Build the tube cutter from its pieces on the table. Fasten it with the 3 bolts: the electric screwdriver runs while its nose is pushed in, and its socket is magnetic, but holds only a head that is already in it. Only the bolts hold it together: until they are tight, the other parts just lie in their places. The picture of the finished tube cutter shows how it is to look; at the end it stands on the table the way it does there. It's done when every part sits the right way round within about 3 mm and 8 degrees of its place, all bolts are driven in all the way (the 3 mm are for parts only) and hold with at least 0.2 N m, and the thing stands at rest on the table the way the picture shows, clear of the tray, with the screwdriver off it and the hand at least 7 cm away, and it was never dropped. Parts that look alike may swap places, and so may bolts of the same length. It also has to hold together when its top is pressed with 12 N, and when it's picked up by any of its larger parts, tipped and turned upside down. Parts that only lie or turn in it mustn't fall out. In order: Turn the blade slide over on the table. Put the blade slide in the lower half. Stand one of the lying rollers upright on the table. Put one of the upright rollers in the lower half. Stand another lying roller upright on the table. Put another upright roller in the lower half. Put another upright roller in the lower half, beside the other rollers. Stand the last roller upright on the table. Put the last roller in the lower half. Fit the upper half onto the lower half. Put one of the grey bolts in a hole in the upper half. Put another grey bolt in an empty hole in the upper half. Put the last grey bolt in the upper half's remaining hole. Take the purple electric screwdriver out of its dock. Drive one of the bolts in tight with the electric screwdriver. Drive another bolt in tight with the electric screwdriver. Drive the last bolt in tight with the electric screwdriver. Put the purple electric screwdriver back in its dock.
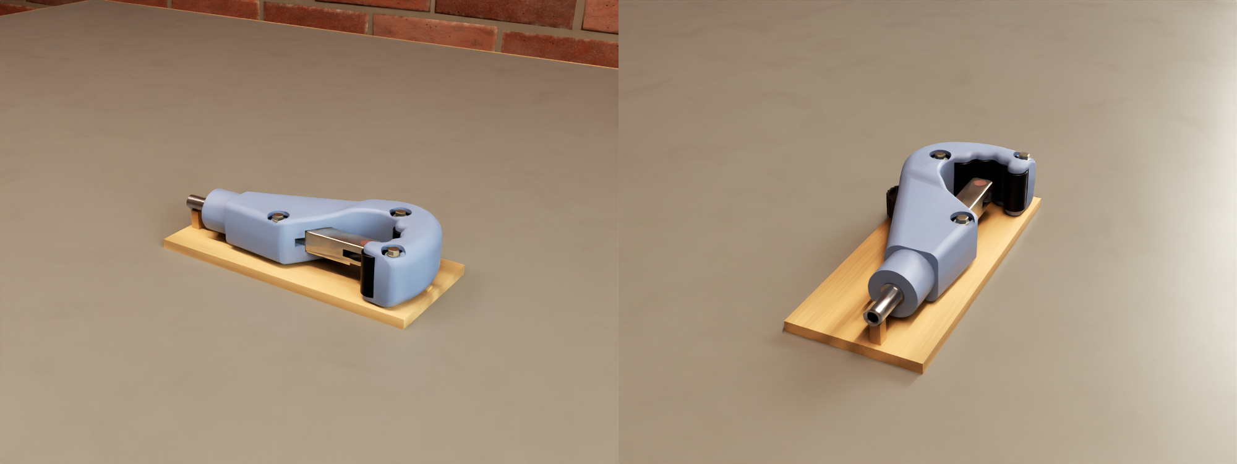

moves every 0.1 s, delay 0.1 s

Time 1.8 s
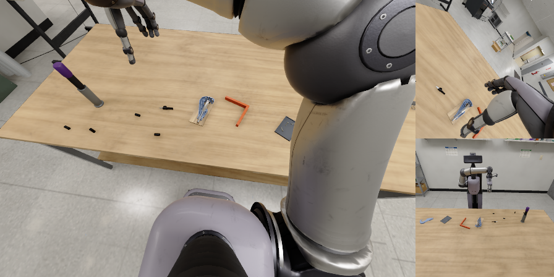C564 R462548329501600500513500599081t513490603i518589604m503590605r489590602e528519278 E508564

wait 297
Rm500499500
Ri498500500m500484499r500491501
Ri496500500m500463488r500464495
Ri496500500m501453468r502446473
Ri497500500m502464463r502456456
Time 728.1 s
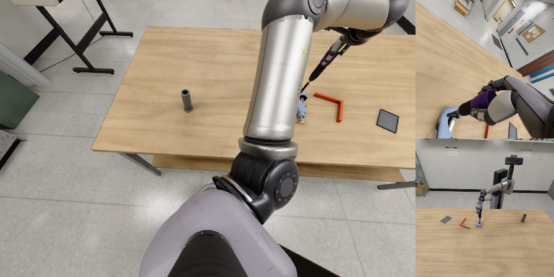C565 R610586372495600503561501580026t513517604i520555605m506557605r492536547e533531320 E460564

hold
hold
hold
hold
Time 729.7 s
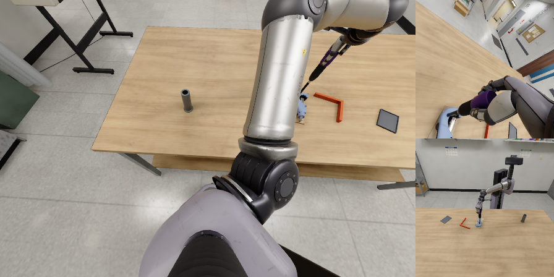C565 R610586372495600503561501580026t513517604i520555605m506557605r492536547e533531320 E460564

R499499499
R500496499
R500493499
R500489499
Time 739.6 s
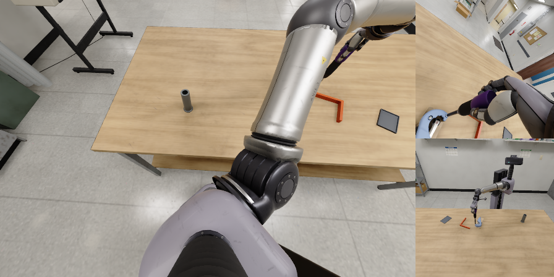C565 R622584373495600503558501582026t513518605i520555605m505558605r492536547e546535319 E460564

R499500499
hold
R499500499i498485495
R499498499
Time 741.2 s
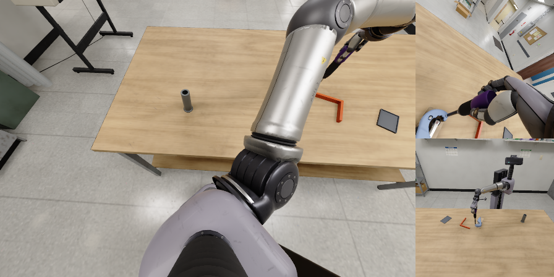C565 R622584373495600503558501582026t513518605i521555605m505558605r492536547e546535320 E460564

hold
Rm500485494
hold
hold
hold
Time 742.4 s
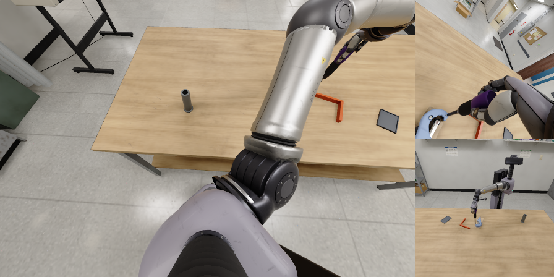C564 R622584373495600503558501582026t513518605i521555605m505558605r492536547e546535320 E460564

hold
R500503500
R500503500500501500500
hold
R499503499
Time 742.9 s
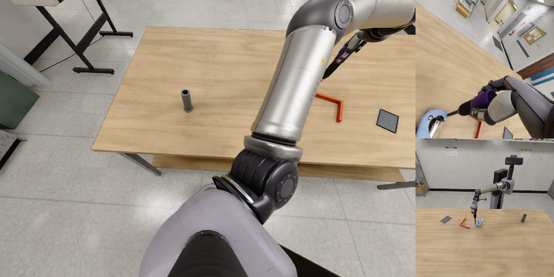C564 R622585373495600503558500581026t513518605i520555605m505558605r492536547e546536320 E460564

hold
hold
R500503500
hold
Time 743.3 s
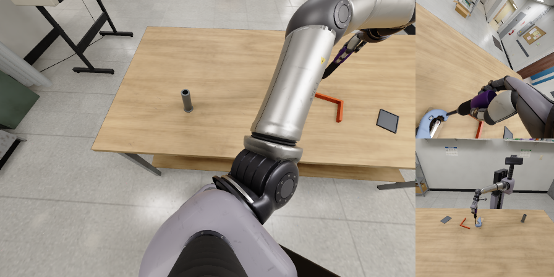C564 R622585373495600503558500581026t513518605i521555605m505558605r492536547e546535320 E460564

hold
hold
R499502499
R499502499
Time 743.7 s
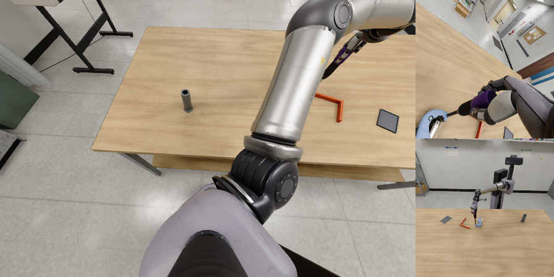C564 R622585373495600503558500581026t513518605i521555605m505558605r492536547e546536320 E460564

R499503499
hold
R500503499499501500500
hold
hold
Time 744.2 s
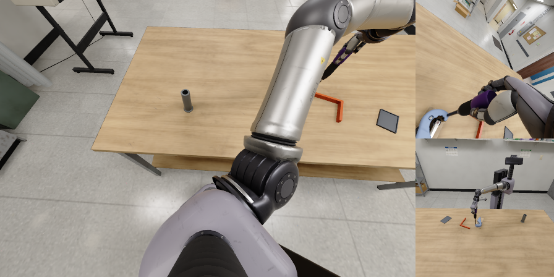C564 R622585373495600503559501581026t513518605i521555605m505558605r492536547e546536320 E460564

hold
hold
R499503500
hold
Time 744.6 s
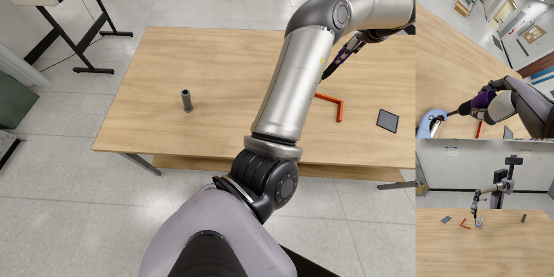C564 R622585373495600503559501581026t513518605i521555605m505558605r492536547e546536320 E460564

hold
R500503499
R500503499500501500500
hold
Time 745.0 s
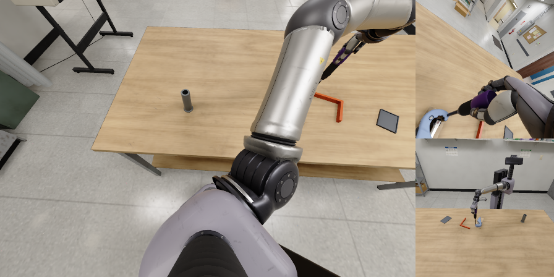C564 R622586374495600503559501581026t513518605i521555605m505558605r492536547e546536320 E460564

hold
hold
R500503499
hold
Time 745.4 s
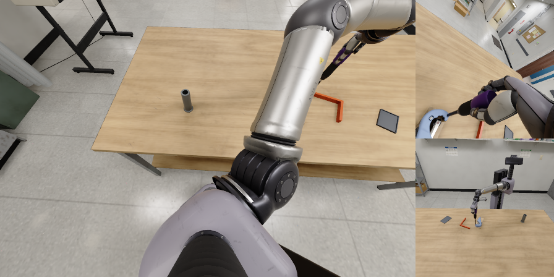C564 R622586373495600503559501580026t513518605i521555605m505558605r492536547e546536321 E460564

hold
hold
hold
hold
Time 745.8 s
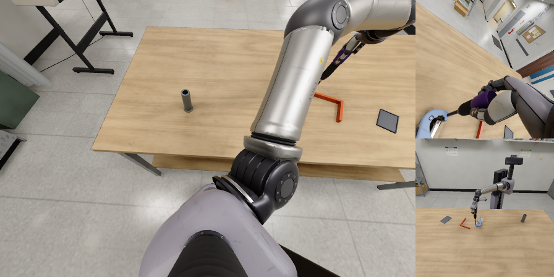C564 R622586373495600503559501580026t513518605i521555605m505558605r492536547e546536321 E460564

hold
R500503499
R500503499500501500500
Rt503531489
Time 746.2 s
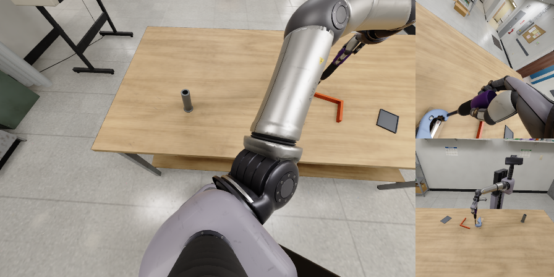C564 R622586373495600503559501580026t513518605i521555605m505558605r492536547e546536321 E460564

hold
hold
R499503500
hold
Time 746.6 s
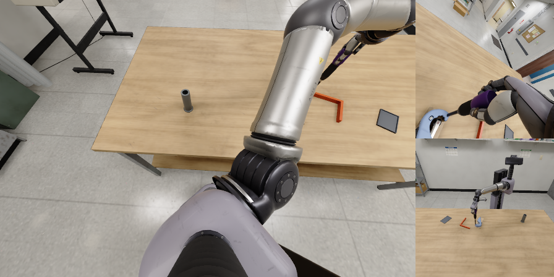C564 R622586373495600503560500580026t513518605i521555605m505558605r492536547e546536321 E460564

hold
hold
hold
hold
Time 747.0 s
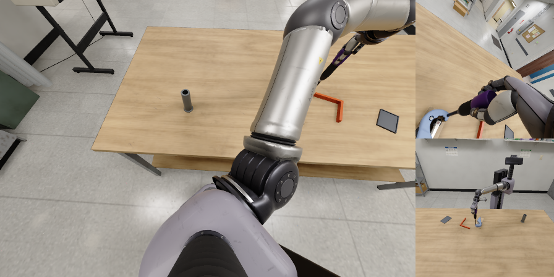C564 R622586373495600503560500580026t513518605i521555605m505558605r492536547e546536321 E460564

R500503499
R500503499500501500500
hold
hold
